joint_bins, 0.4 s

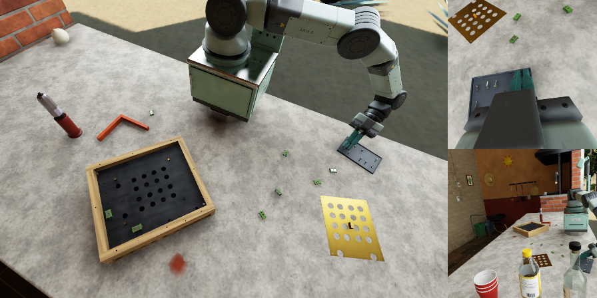R joints -102 86 13 52 -53 87 150, -18 505 25, 75 -24 -62, -30 -95 0, 6. Camera 604 231 644, -51 -19 -84, -44 89 6

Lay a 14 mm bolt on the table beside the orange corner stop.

150 91 135 183 130 113 101 0
